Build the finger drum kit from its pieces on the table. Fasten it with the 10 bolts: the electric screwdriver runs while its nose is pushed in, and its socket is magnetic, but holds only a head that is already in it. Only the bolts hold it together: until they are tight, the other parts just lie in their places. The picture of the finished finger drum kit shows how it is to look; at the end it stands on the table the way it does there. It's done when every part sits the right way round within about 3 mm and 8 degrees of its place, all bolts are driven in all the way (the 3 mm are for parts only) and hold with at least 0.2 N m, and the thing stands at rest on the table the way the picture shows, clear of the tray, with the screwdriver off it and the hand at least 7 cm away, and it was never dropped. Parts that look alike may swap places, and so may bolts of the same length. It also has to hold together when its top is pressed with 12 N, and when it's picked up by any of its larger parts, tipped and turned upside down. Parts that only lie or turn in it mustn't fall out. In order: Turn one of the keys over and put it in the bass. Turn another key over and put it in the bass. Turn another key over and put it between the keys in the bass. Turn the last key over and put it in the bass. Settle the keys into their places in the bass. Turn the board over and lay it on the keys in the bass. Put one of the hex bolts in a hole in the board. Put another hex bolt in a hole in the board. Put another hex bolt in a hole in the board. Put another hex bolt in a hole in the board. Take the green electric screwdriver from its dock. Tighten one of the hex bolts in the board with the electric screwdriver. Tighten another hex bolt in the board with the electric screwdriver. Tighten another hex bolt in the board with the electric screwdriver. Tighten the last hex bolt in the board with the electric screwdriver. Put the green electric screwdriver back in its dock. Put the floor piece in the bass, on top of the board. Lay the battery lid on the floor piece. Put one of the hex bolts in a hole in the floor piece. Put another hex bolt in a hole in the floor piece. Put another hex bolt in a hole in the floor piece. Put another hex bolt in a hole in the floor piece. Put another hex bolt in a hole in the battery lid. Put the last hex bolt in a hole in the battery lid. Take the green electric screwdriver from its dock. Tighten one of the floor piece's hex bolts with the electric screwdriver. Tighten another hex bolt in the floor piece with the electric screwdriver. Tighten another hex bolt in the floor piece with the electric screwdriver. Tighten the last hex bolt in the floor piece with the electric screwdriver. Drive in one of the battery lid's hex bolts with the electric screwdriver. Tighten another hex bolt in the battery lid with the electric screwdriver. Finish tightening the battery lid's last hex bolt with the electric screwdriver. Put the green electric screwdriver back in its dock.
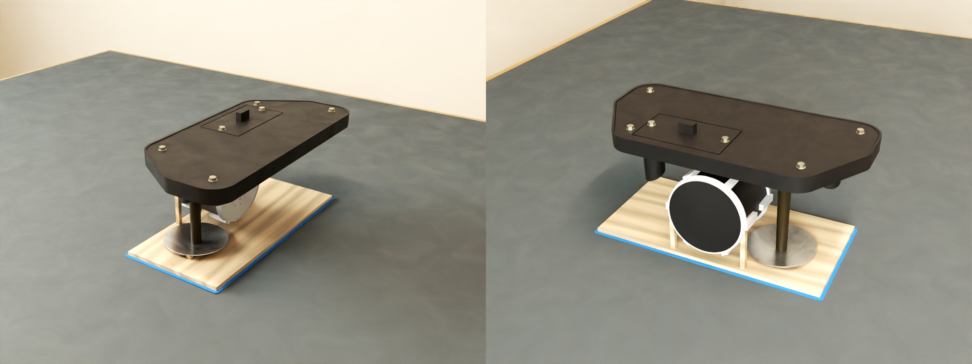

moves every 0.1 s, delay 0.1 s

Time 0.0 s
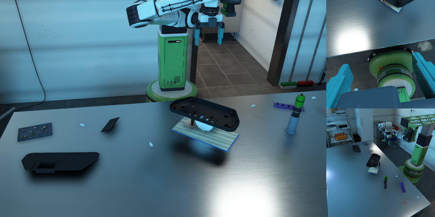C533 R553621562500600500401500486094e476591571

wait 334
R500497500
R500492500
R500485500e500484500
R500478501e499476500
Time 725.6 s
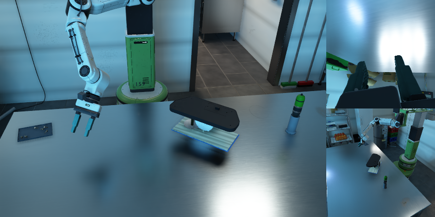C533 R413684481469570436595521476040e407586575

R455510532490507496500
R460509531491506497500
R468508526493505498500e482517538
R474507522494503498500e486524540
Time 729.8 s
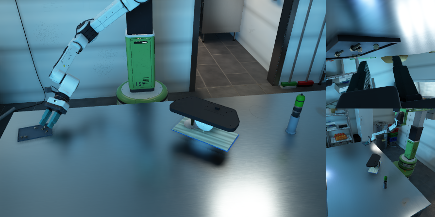C533 R369702516463553424590500456034e402633635

R499502500500500500497e503505500
R499502500
R499502500500500500497e504505500
R499502499
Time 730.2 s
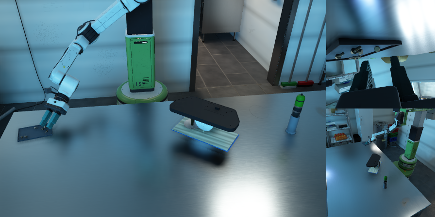C533 R369703516463553424590500456028e403635635

R499502500500500500497e503504500
R500501499
R500502500500500500497e503505500
R500502500e504505500
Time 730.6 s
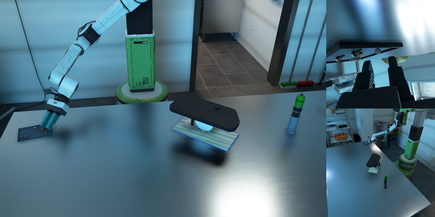C533 R369703516463553424590500456022e404636635

R499503500500499500497
R499504500e504504499
R500506500500500500497
R501506500
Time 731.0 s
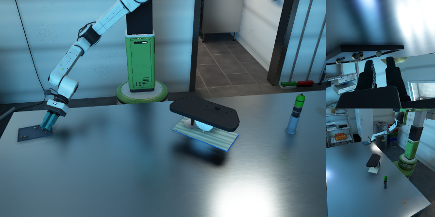C533 R369706516463553424590500457016e406638634

R500504500
R500504500e505505500
R501503500
hold
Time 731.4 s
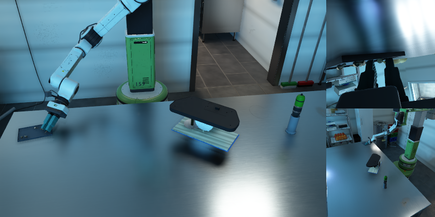C533 R369707516463553424590500456016e408640634

R499501500500500500503
R500501500500500500503
R500501500500500500503
R501501500500500500503
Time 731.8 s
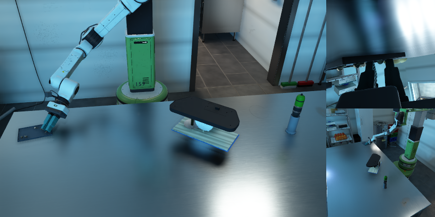C533 R369707516463553423590500456016e408640634

R500501500500500500503
R500501500501500500497
hold
hold
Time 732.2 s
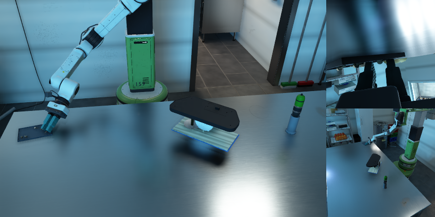C533 R369707516463553424590500456017e408640634

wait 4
R500501500500500500503
hold
hold
R500501500500500500497
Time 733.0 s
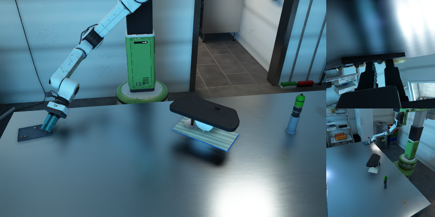C533 R369707516463552423590500456019e408640634

hold
hold
hold
R501501501501500499506
hold
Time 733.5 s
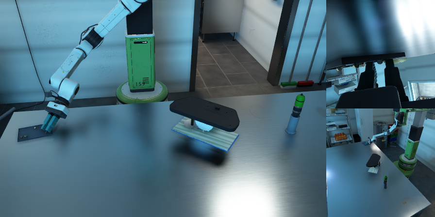C533 R369707516463553423590500456015e408640634

R500501500500500500500
R500501500500500500495
hold
R501501500500500500497
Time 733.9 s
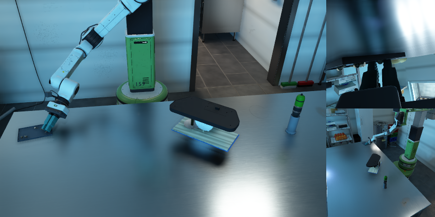C533 R369707516463553423590500456010e408640634

hold
hold
hold
R500501500501500499497
hold
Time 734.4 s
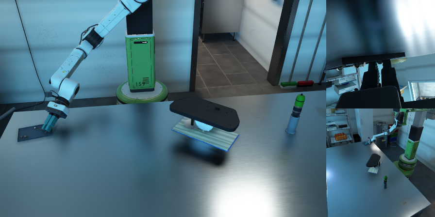C533 R369707516463552423590500456008e408640634

hold
R500501500500500500500
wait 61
R500499500
R500493500e503504504
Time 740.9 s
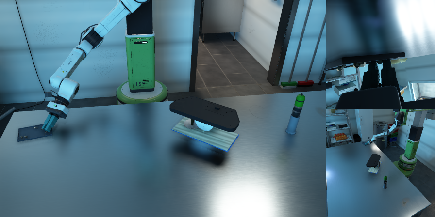C533 R369707516463553423590500456008e408640634

R503486499
R511482495500500499500
R520482490501501498500
R533486484501501496500
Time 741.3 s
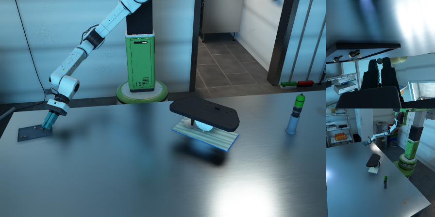C533 R372701514464553424590499456008e411644636

R542488479501501495500
R547489477502502494500
R549488476502502493500e519515482
R550488476502502493500
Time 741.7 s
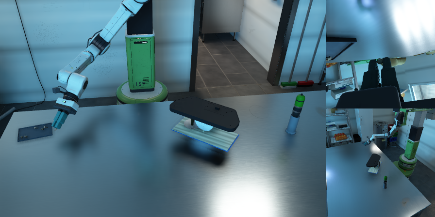C533 R390696506466558426589493454008e419651631

R549488476502502493500
R549489477502502493500e508502475
R548489478502503493500e485482471
R550489479502503492500e478473466
